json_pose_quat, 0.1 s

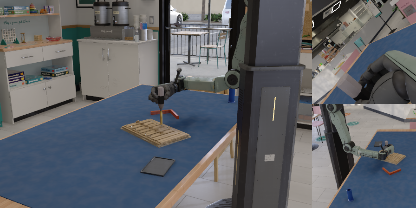R 149 451 168, -98 9 -18, 10 99 -5, 23, tips 18 35 148, 30 77 150, 8 78 149, -14 52 67. Base. Camera -1552 682 637, 95 -12 -28, -12 -99 -1
{"arm": {"position": [0.149, 0.451, 0.168], "rotation": [0.642, -0.053, -0.765, -0.013], "gripper": 0.023, "thumb": [0.018, 0.035, 0.148], "index": [0.030, 0.077, 0.150], "middle": [0.008, 0.078, 0.149], "ring": [-0.014, 0.052, 0.067]}, "base": [0.000, 0.000, 0.000]}

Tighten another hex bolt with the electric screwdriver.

{"arm": {"position": [0.149, 0.450, 0.165], "rotation": [0.641, -0.054, -0.766, -0.012], "gripper": 0.008, "thumb": [0.025, 0.074, 0.132], "index": [0.028, 0.056, 0.142], "middle": [0.007, 0.060, 0.141]}}
